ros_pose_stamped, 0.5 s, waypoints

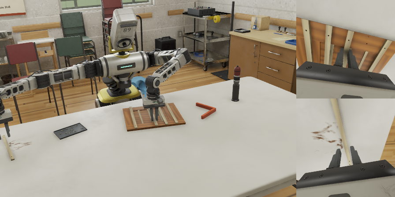R 338 -720 53, 0 0 -100, 18 -98 0, 30. L 471 18 25, 0 0 -100, -24 -97 0, 13. Base. Camera 1743 -518 734, -85 34 -39, 39 92 -5
right_pose: {position: {x: 0.3382, y: -0.7198, z: 0.0528}, orientation: {x: -0.996, y: -0.090, z: 0.000, w: 0.001}}
right_gripper: {position: 0.0295}
left_pose: {position: {x: 0.4713, y: 0.0181, z: 0.0246}, orientation: {x: 0.993, y: -0.119, z: 0.001, w: 0.001}}
left_gripper: {position: 0.0135}
base: {forward: 0.0000, left: 0.0000, turn_left: 0.000}

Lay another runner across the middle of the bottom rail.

left_pose: {position: {x: 0.4721, y: 0.0176, z: 0.0245}, orientation: {x: 0.993, y: -0.118, z: 0.002, w: -0.004}}
left_gripper: {position: 0.0265}
base: {forward: -0.0001, left: 0.0000, turn_left: 0.000}
